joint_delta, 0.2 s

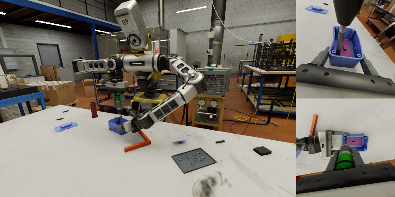R joints 90 10 -88 99 -89 92 -92, 375 32 179, 0 0 -100, 1 -100 0, 35. L joints 69 41 -108 89 -25 48 -110, 356 38 41, -31 -85 -43, -94 34 0, 81. Torso joints 382. Base. Camera 934 491 406, -86 -44 -28, -44 90 -5

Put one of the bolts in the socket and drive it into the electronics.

R498501499499498498498490 L496498500498500498498490
